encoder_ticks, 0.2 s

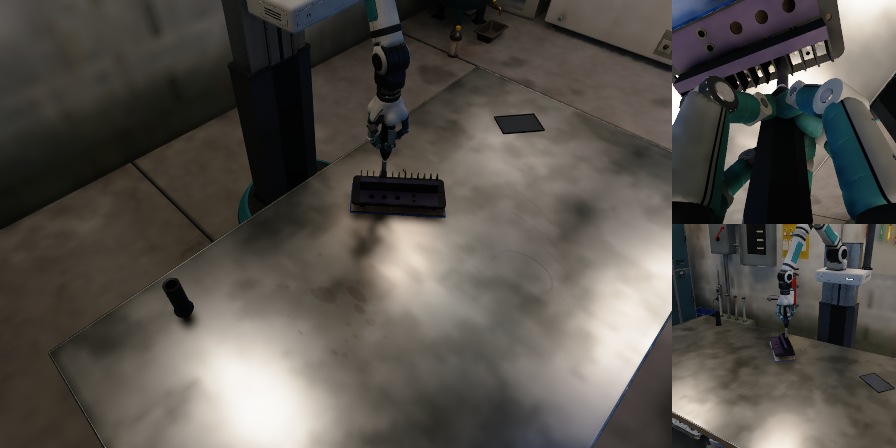R joints 17 42 108 3 29 -163, 540 -136 190, 1 2 -100, -81 58 1, 20, tips 0 -18 143, 9 -13 141, 16 1 139, 8 18 138, -21 16 139. Torso joints 832. Base. Camera 1103 -917 973, -45 47 -76, 73 69 -1
2236,2528,3282,2080,2382,192,20,0,-18,143,9,-13,141,16,1,139,8,18,138,-21,16,139,832,0,0,2048

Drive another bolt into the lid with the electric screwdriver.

2236,2524,3284,2085,2387,188,5,3,8,123,-18,10,110,-13,-9,119,-3,-13,125,18,-18,117,832,0,0,2048
